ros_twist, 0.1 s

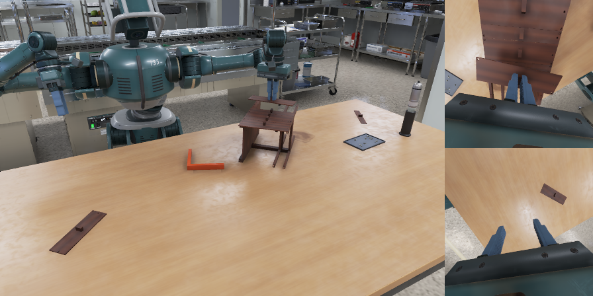R 385 -268 248, 29 10 -95, 96 -2 29, 59. L 385 449 219, 0 1 -100, -71 -70 0, 7. Base. Camera 1485 -121 621, -85 29 -45, 32 95 0

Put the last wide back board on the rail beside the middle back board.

right_twist: {linear: {x: 0.000, y: 0.000, z: 0.000}, angular: {x: 0.00, y: 0.00, z: 0.00}}
right_gripper: {position: 0.059}
left_twist: {linear: {x: 0.000, y: 0.000, z: 0.000}, angular: {x: 0.00, y: 0.00, z: 0.00}}
left_gripper: {position: 0.000}
cmd_vel: {linear: {x: 0.067, y: -0.053}, angular: {z: 0.36}}
